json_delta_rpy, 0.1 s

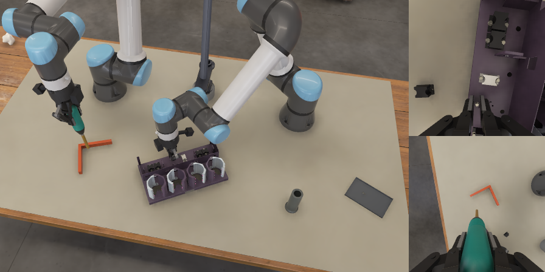R 469 -326 1096, 0 2 -100, -100 8 1, 36. L 374 -50 803, -2 3 -100, 78 63 0, 10. Camera 1122 219 2011, -58 -11 -81, -19 98 0

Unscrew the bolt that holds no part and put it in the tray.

{"right": {"grip": 0.31}}
